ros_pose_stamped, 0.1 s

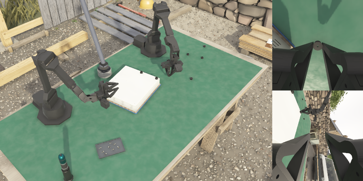R 328 -176 189, 29 96 0, 6 -2 100, 34. L 382 268 41, -5 -11 -99, 46 88 -12, 18. Camera 1256 -977 1271, -51 53 -67, 73 69 -1
right_pose: {position: {x: 0.3283, y: -0.1756, z: 0.1893}, orientation: {x: 0.127, y: 0.695, z: 0.704, w: 0.081}}
right_gripper: {position: 0.0335}
left_pose: {position: {x: 0.3822, y: 0.2683, z: 0.0413}, orientation: {x: -0.240, y: -0.969, z: 0.058, w: 0.012}}
left_gripper: {position: 0.0184}

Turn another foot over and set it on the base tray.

right_pose: {position: {x: 0.3286, y: -0.1667, z: 0.1901}, orientation: {x: 0.029, y: 0.704, z: 0.694, w: 0.148}}
right_gripper: {position: 0.0334}
left_pose: {position: {x: 0.3758, y: 0.2438, z: 0.0632}, orientation: {x: -0.221, y: -0.964, z: 0.145, w: 0.022}}
left_gripper: {position: 0.0140}
